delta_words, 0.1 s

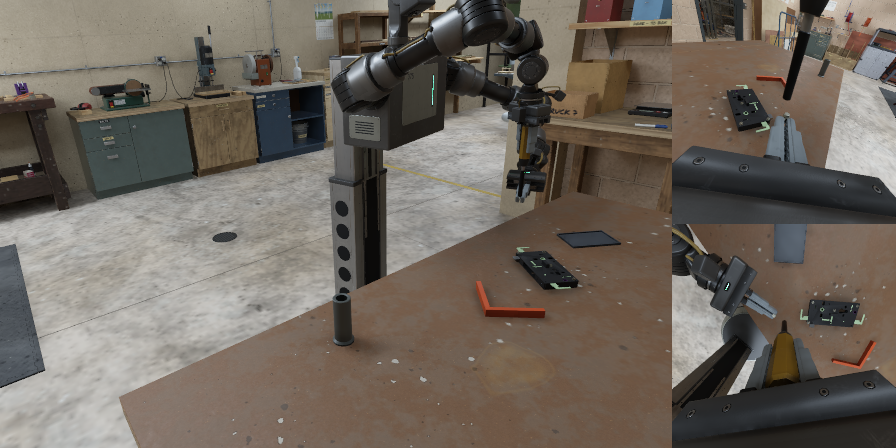R 518 318 1248, 3 100 1, 36 0 -93, 28. L 536 483 1285, -47 28 -84, -87 1 49, 3. Base. Camera 624, -2 39 92, 100 5 0

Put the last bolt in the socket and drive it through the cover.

R near 1 tipaway 0 close 28 L left 14 down 7 near 21 tipleft 1 close 3 B500500500
